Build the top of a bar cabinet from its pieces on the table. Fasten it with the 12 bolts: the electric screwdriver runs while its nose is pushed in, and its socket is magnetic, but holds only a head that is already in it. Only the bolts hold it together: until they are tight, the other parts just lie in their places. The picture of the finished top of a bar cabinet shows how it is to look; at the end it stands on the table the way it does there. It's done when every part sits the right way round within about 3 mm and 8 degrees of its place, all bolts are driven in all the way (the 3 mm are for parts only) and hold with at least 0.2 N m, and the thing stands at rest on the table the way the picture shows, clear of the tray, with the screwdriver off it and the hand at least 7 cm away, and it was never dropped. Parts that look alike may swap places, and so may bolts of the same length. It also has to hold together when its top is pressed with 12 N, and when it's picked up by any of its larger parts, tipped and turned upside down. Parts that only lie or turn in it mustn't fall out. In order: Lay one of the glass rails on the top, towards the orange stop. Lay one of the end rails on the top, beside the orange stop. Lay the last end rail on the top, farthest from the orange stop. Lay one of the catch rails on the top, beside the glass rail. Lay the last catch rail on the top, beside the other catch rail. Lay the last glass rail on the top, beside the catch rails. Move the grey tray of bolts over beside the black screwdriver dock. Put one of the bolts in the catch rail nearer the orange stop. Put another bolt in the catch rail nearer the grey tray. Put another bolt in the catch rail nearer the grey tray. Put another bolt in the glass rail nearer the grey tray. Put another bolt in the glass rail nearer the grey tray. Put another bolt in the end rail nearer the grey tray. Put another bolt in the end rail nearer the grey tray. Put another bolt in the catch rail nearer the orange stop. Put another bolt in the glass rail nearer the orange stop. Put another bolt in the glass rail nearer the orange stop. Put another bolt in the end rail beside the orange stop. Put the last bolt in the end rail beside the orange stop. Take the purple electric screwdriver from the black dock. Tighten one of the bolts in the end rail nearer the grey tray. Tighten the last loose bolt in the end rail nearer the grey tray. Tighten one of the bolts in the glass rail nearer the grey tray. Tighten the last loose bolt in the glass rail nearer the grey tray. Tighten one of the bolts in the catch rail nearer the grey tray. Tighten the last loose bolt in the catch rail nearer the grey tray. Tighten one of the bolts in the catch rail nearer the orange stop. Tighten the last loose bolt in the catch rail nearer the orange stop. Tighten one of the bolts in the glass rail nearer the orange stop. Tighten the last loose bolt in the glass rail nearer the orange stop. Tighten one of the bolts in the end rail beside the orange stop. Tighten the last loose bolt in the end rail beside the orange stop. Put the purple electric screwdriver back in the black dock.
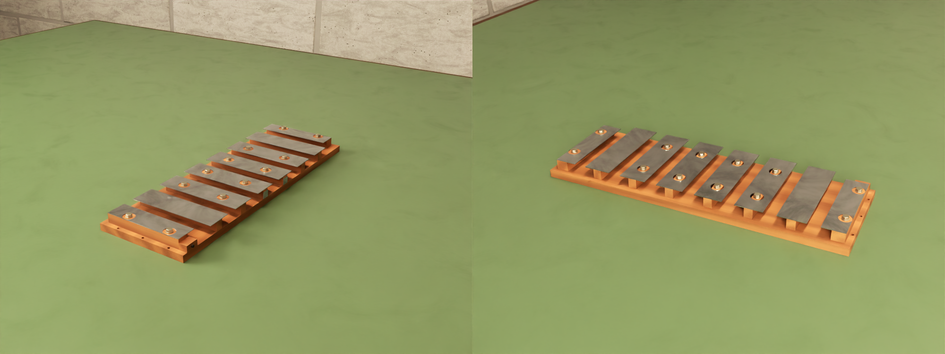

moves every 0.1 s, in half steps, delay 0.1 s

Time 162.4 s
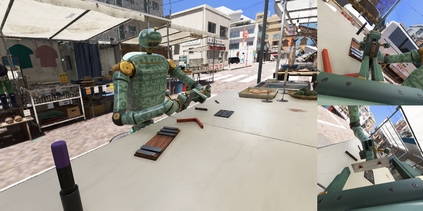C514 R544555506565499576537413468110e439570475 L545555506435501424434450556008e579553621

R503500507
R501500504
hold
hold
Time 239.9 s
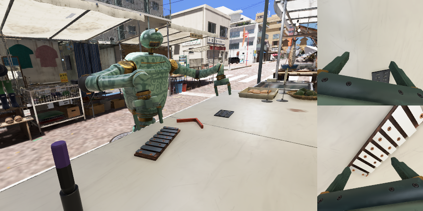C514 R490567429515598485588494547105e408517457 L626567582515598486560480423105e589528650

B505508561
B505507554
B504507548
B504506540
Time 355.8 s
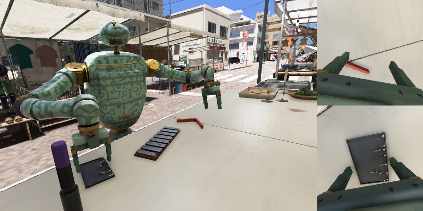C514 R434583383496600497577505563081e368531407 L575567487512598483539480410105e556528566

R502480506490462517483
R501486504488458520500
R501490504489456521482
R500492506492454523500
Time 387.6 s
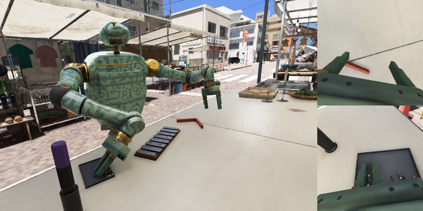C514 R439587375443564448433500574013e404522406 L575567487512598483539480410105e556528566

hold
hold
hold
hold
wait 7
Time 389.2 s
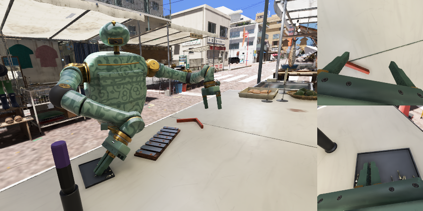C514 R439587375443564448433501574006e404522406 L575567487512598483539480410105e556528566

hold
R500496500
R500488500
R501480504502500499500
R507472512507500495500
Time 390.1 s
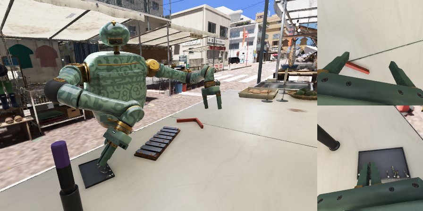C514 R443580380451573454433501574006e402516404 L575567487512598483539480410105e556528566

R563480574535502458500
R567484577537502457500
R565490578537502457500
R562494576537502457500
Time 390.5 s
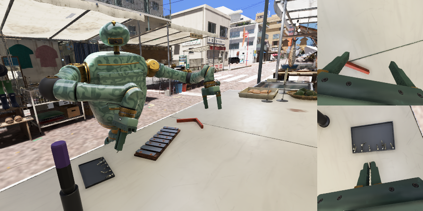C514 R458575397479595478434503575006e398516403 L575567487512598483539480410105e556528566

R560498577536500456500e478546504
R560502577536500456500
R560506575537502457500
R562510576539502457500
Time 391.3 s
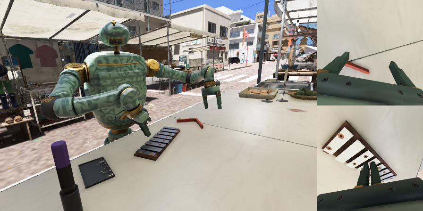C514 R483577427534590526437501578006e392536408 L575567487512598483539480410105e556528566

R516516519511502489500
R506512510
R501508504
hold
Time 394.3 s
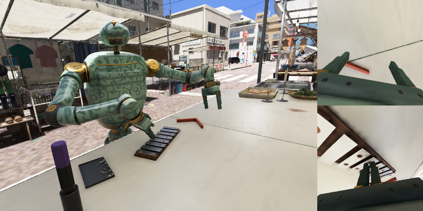C514 R486583432542584534437501578006e391543411 L575567487512598483539480410105e556528566

R501506502
R500504500
hold
hold
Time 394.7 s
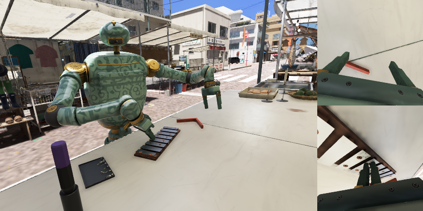C514 R486584432542584534437501578006e391544412 L575567487512598483539480410105e556528566

hold
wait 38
R498500501500500500514
R498500501500500500507
hold
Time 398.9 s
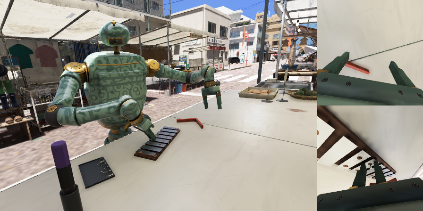C514 R486584432542584534437501578020e391544412 L575567487512598483539480410105e556528566

R501498502
hold
hold
hold
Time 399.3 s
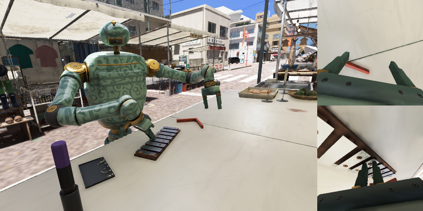C514 R486584432542584534437500578013e391544412 L575567487512598483539480410105e556528566

R500492500
R499486498
R493478492500504504500
R484474487502508510500
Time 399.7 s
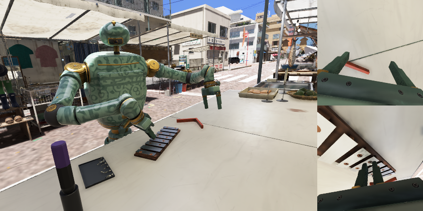C514 R486581431542585533438500578013e391542411 L575567487512598483539480410105e556528566

R475474473504512520500
R465476456505518530500
R456482444508526538500
R450488438507530545500
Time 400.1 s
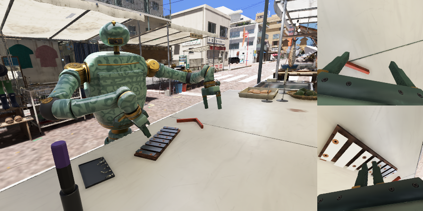C514 R479576422528590532452484586013e391532406 L575567487512598483539480410105e556528566

R445494438505530545500
R445498436501532547500
R444502434499534546500
R444504434496534545500
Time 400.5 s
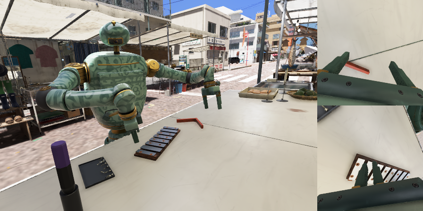C514 R467576408504595530482471594013e393522403 L575567487512598483539480410105e556528566

R447506435492534546500
R447508435490532545500
R444510434487532544500
R445514436485532543500
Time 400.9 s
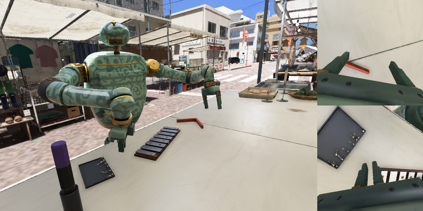C514 R456577395482595527512475596013e397516403 L575567487512598483539480410105e556528566

R448516439482530541500
R453520447482526537500
R464522458485520527500
R475520469488514520500
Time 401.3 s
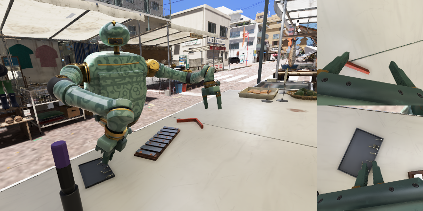C514 R445581382460589523538493592013e405514404 L575567487512598483539480410105e556528566

R486516482492506512500
R495512493
hold
R500500500500500500500
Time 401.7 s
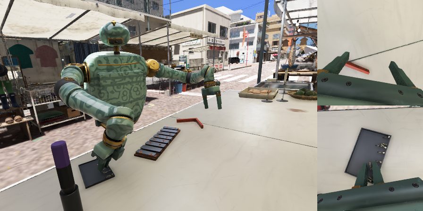C514 R443585379455587521542500591013e410517406 L575567487512598483539480410105e556528566

hold
hold
R498500501
hold
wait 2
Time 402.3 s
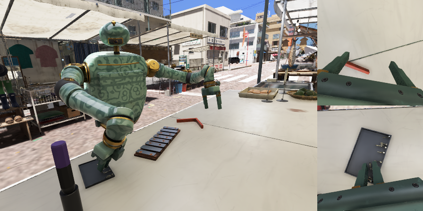C514 R443585379455587521543500590013e410517406 L575567487512598483539480410105e556528566

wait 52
R499500498500504500500
R499504498500508500500
R499506498500508500500
R499508498500508500500
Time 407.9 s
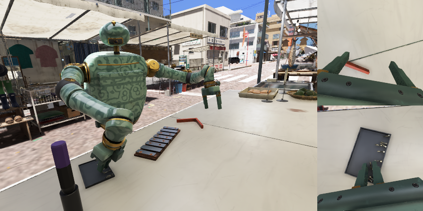C514 R443586378456587523547500588013e411518407 L575567487512598483539480410105e556528566

R502508499
R500506500
hold
hold
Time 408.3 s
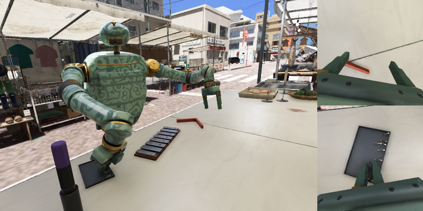C514 R443587378456587524548500587013e412519408 L575567487512598483539480410105e556528566

R500500500
hold
hold
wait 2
R499500503500500500493
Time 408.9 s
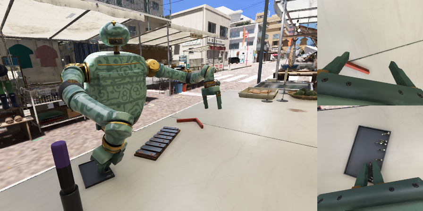C514 R443587378456587524548500588013e412519408 L575567487512598483539480410105e556528566

hold
hold
hold
hold
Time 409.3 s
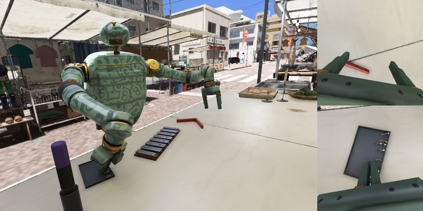C514 R443587378456587524548500588005e412519408 L575567487512598483539480410105e556528566

R498500501500494500500
R498500501500484500500
R498500501500474500500
R496500500500468500500
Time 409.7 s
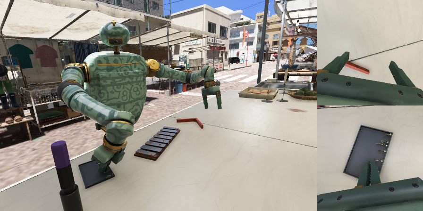C514 R443587378454587519538500593005e411519407 L575567487512598483539480410105e556528566

R496500500500464500500
R496500500500464500500
R496500500500464500500
R496500500500464500500
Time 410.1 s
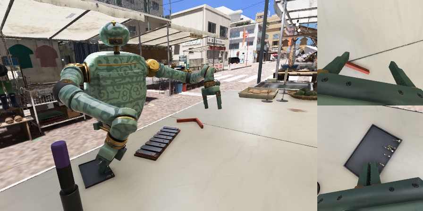C514 R442587378450587505511500599005e407518406 L575567487512598483539480410105e556528566

R494498500500464500500
R494498500500464500500
R494500500500464500500
R496500500500464500500
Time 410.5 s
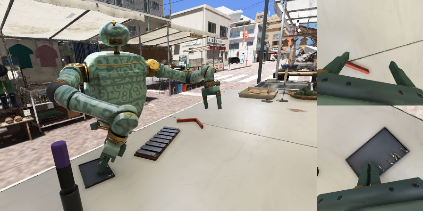C514 R441587378450586493486500599005e403518405 L575567487512598483539480410105e556528566

R496498500500466500500
R496500501500470500500
R496500501500478500500
R498500501500490500508
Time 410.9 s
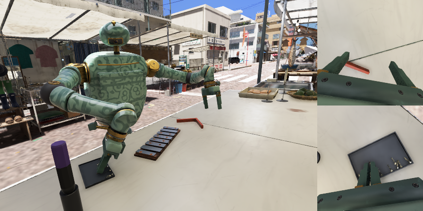C514 R440587378454586481462500593005e398519404 L575567487512598483539480410105e556528566

hold
R500500500500500500500
hold
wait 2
R498498501498500505500
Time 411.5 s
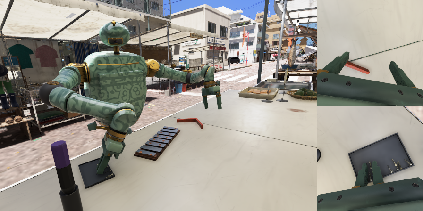C514 R440587378454586480460500592013e397519403 L575567487512598483539480410105e556528566

R499498503492500514500
R501496502490500523500
R503492501488500529500
R503492501486500531500
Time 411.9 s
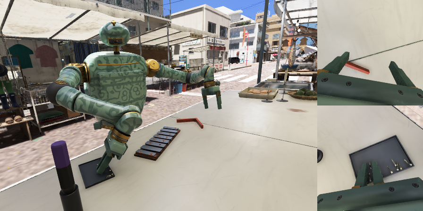C514 R440587378441577474460500592013e406519405 L575567487512598483539480410105e556528566

R500494500488500529500
R501496502490500519500
R501496502495498510500
hold
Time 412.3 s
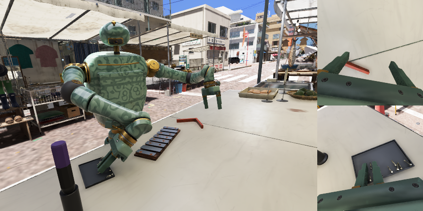C514 R440586378430564469460500591013e415520409 L575567487512598483539480410105e556528566

R498500501498500501500
R498500501
hold
hold
hold
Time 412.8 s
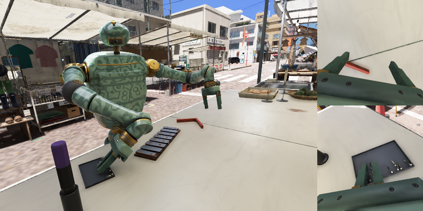C514 R440586378430564468460501591013e415520409 L575567487512598483539480410105e556528566

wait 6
R498502501502498499500
R498504501502496499500
R498506501
R498508501500498500500
R498508501
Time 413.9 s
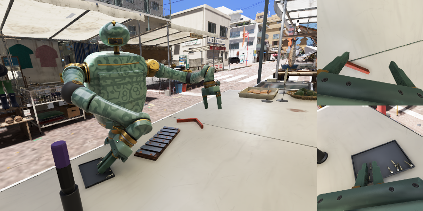C514 R440587378431564468458500591013e414521409 L575567487512598483539480410105e556528566

R500506500
R500498500
hold
hold
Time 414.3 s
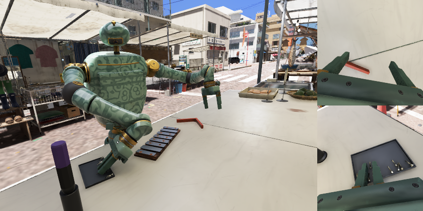C514 R440587378431564467457500590013e414521409 L575567487512598483539480410105e556528566

hold
hold
R498500501
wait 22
R500500500500500500487
hold
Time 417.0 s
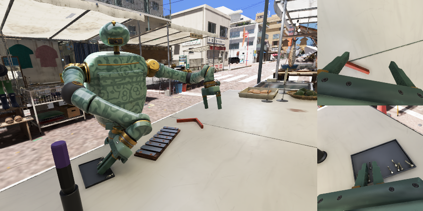C514 R440587378431564467457500590013e414521409 L575567487512598483539480410105e556528566

hold
hold
R498498501
R498492501
R500484500
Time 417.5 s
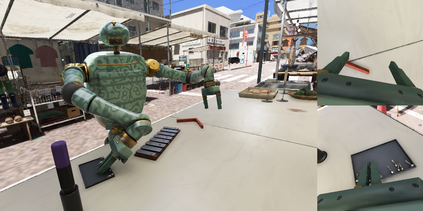C514 R440587378431564467457500590006e414521409 L575567487512598483539480410105e556528566

R507474506504500494500
R517468515509500490500
R533466528514500482500
R547468542519498473500
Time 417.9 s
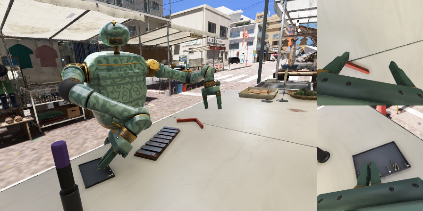C514 R442582379434568469457499590006e413516407 L575567487512598483539480410105e556528566

R557472553527498466500
R569478561533496459500
R575484565534496455500
R576488567533494453500
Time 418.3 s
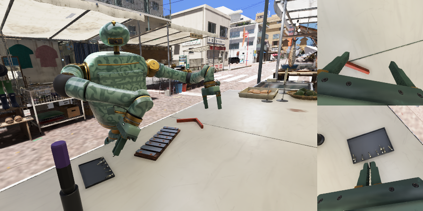C514 R457576392458590486453492588006e409513405 L575567487512598483539480410105e556528566

R578490566531494453500
R578492566531494453500e486542501
R578496566530494452500
R575502565528494450500
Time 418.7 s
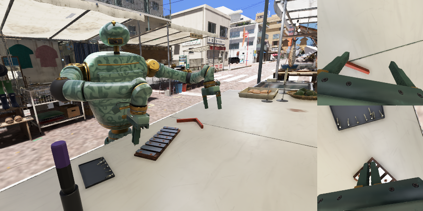C514 R474574407492599507446490583006e406521406 L575567487511598483539480410105e556528566

R575506565527494449500
R574508563525494449500
R567514555521496455500
R554520545518496463500
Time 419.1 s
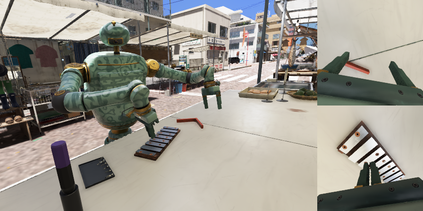C514 R490575420527593526439495579006e404534409 L575567487512598483539480410105e556528566

R537520535513498473500
R523518521508500482500
R511516511
R502512506
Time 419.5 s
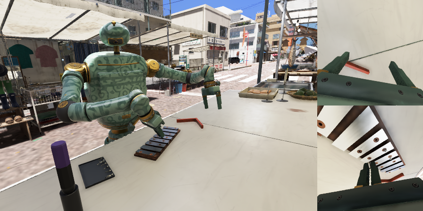C514 R498579426541584534437499578006e403541412 L575567487512598483539480410105e556528566

R499506503
hold
hold
hold
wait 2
